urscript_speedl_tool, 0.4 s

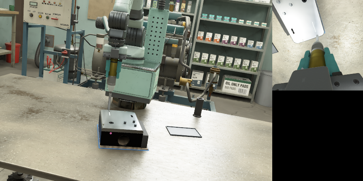R -64 263 1194, 0 100 0, -100 0 -2, 33. Camera 501, 4 26 97, 99 -14 0

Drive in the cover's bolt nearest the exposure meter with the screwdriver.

speedl(in_tool([0.000, 0.000, 0.000, 0.00, 0.00, 0.00]), a=5)
rq_move(254)
